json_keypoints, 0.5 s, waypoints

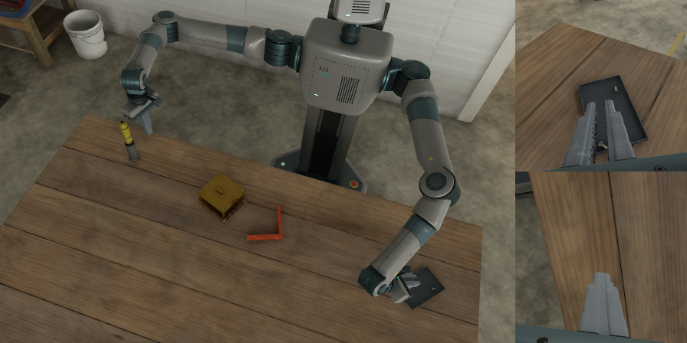R 442 -623 216, 0 0 -100, 95 -30 0, 0. L 640 427 80, -46 61 -64, 78 63 3, 12. Base. Camera 1308 65 1468, -54 -16 -82, -32 95 2
{"right": {"points": [441.9, -623.0, 335.7, 432.4, -619.8, 215.7, 451.5, -625.8, 215.7]}, "left": {"points": [695.9, 354.1, 157.5, 652.7, 437.1, 80.7, 627.8, 417.2, 79.7]}, "base": [0.0, 0.0, 0.000]}

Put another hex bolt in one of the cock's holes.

{"right": {"points": [442.5, -623.3, 336.0, 432.8, -620.0, 216.0, 452.3, -626.1, 216.0]}, "left": {"points": [688.8, 416.9, 100.0, 642.9, 505.3, 31.2, 617.3, 486.2, 31.2]}}
